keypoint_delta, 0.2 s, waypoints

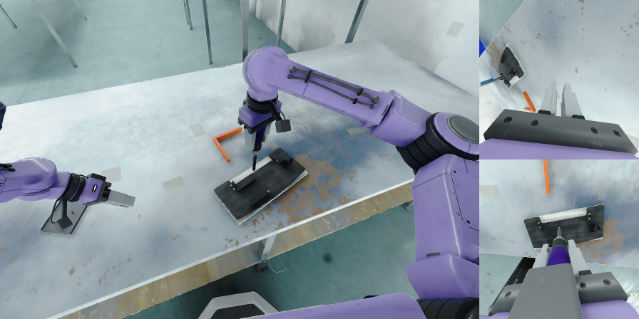R 46 424 402, -2 100 3, 79 0 62, 37. L -321 550 280, 58 80 15, -81 56 15, 14. Base. Camera 631, 0 79 62, 100 0 0

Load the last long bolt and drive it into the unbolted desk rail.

R501505499528500524471500479 L468499501495501508491510485 B500500500
